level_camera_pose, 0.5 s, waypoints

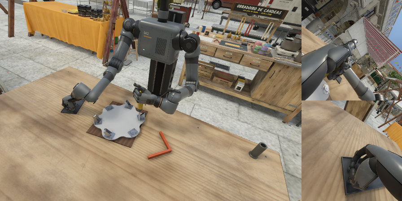R -446 688 678, -10 99 -11, -83 -2 56, 0, tips 18 40 106, 25 54 108, 6 44 66, -13 42 59. L -36 460 673, -65 -13 75, 73 15 66, 0, tips 70 -93 79, 24 -38 71, 6 -37 69, -13 -33 65. Camera 690, 7 63 77, 99 -11 0
R389672420490599489417498556000t500500500i500500500m500500500r500500500 L491615418435487575573515566000t500500500i500500500m500500500r500500500

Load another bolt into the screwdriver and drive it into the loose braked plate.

R388670419490599489417498556000t501502500i500497499m500500501 L491616418435486575574514566000t497499500i500499496m500498494r500498494
